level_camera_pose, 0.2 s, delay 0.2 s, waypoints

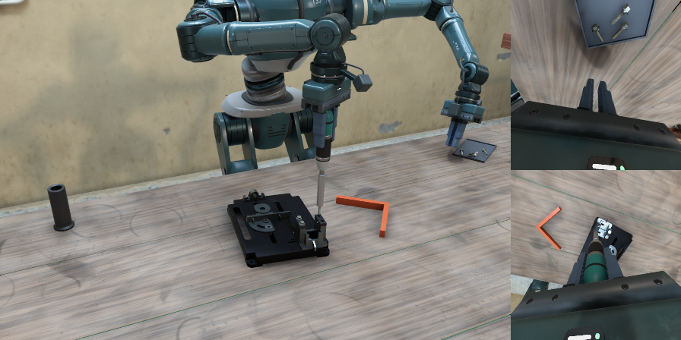R 138 391 908, 1 100 -1, -61 0 -79, 30. L 591 597 1348, -24 93 -28, 50 -13 -86, 10. Base. Camera 655, 0 45 89, 100 0 0
R535598477501600499439500421030 L648649587476593472550487414010 B500500500

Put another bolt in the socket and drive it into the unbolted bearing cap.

R535598477501600499439500421000 L657653592488597481581499441010
